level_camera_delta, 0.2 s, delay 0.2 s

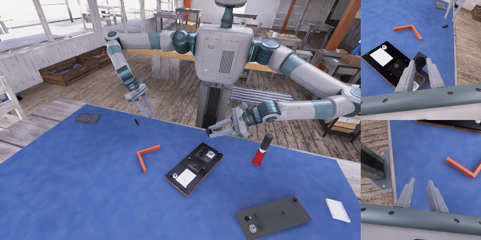R -156 587 825, 47 87 -14, -54 16 -83, 34. L 175 533 612, -73 64 22, -2 -35 94, 30. Base. Camera 726, 3 61 79, 100 -4 0

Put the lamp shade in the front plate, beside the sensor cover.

R416548559523532538500 L498536492452546482470 B500500500
